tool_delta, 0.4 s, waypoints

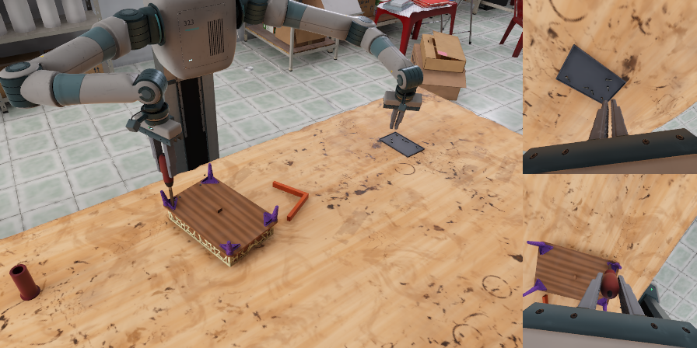R -268 719 941, 1 100 2, -81 0 59, 35. L 522 863 1415, 6 94 34, -98 0 18, 7. Base. Camera 1684, 0 62 79, 100 0 0

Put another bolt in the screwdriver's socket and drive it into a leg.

R500500504500500501465 L500500501500500500502 B500500500
